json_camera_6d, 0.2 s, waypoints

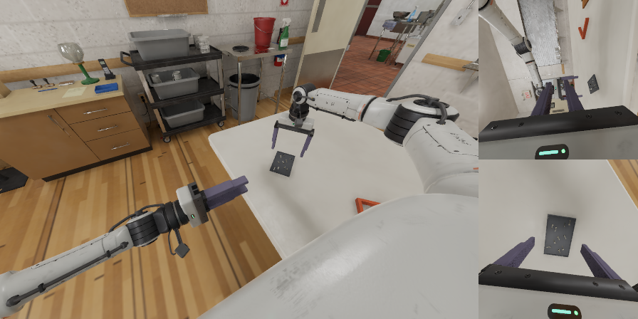R 221 -45 732, 0 70 72, -91 -29 28, 120. L 9 73 453, 88 -33 33, 0 70 71, 30. Base. Head -28 46. Camera 593, 0 -69 -72
{"right": {"position": [0.221, -0.045, 0.732], "rotation": [-0.407, 0.655, -0.637, -0.914, -0.295, 0.280], "gripper": 0.120}, "left": {"position": [0.009, 0.073, 0.453], "rotation": [0.468, 0.630, -0.620, -0.002, 0.702, 0.712], "gripper": 0.030}, "base": [0.000, 0.000, 0.000], "head": [-0.489, 0.803]}

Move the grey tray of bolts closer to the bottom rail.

{"right": {"position": [0.221, -0.040, 0.738], "rotation": [-0.407, 0.655, -0.637, -0.914, -0.295, 0.280], "gripper": 0.120}, "left": {"position": [0.009, 0.073, 0.453], "rotation": [0.468, 0.630, -0.620, -0.002, 0.702, 0.712], "gripper": 0.030}, "base": [0.000, 0.000, 0.000], "head": [-0.488, 0.803]}
